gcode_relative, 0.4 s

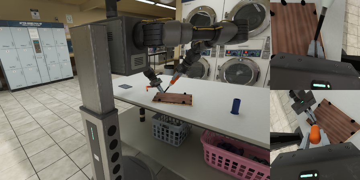R 465 -179 210, 0 57 -82, 96 -23 -17, 34. L 462 -71 77, 0 -66 -75, -100 0 0, 6. Base. Camera -520 -654 492, 70 63 -32, 66 -75 -5

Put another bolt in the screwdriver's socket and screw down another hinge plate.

T1 G91 G1 X-1.1 Y-3.5 Z5.8 A0.0 B0.0 C0.0 S24.2
T2 G91 G1 X-0.7 Y4.0 Z5.6 A0.0 B0.0 C0.0 S7.7
